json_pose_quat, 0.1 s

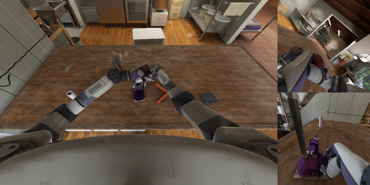R 532 8 19, -50 22 -84, 19 97 14, 0, tips 18 40 106, 20 50 107, 7 45 63, -10 43 56, -22 42 51. L 456 -89 287, -50 -86 -1, -86 50 -3, 9, tips 16 -16 126, 20 -37 117, 6 -43 77, -10 -39 76, -22 -36 74. Base. Head 0 58. Camera 119 0 656, 53 0 -85, 0 -100 0
{"right": {"position": [0.532, 0.008, 0.019], "rotation": [0.269, -0.071, -0.956, -0.095], "gripper": 0.000, "thumb": [0.018, 0.040, 0.106], "index": [0.020, 0.050, 0.107], "middle": [0.007, 0.045, 0.063], "ring": [-0.010, 0.043, 0.056], "little": [-0.022, 0.042, 0.051]}, "left": {"position": [0.456, -0.089, 0.287], "rotation": [0.604, 0.343, -0.621, 0.362], "gripper": 0.009, "thumb": [0.016, -0.016, 0.126], "index": [0.020, -0.037, 0.117], "middle": [0.006, -0.043, 0.077], "ring": [-0.010, -0.039, 0.076], "little": [-0.022, -0.036, 0.074]}, "base": [0.000, 0.000, 0.000], "head": [0.002, 1.013]}

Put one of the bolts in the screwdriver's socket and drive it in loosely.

{"right": {"thumb": [0.019, 0.051, 0.099], "index": [0.022, 0.040, 0.100], "ring": [-0.011, 0.044, 0.055], "little": [-0.021, 0.042, 0.051]}, "left": {"position": [0.456, -0.089, 0.284], "rotation": [0.603, 0.344, -0.622, 0.361], "gripper": 0.006, "thumb": [0.017, -0.018, 0.126], "index": [0.020, -0.036, 0.118], "middle": [0.006, -0.043, 0.073], "ring": [-0.010, -0.041, 0.066], "little": [-0.021, -0.039, 0.059]}, "head": [0.004, 1.013]}
